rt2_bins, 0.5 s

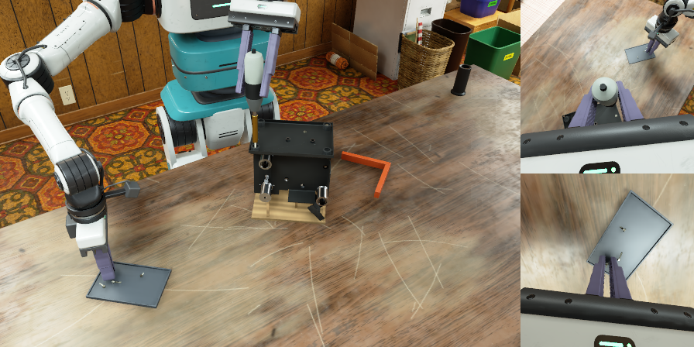R 521 -418 19, 0 0 -100, 99 -12 0, 10. L 468 -72 342, 45 -36 -81, -62 -78 0, 37. Base. Camera 1245 -359 798, -73 28 -63, 37 93 -1

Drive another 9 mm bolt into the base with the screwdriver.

0 128 128 126 128 128 128 242 128 128 126 128 128 128 202 128 128 128
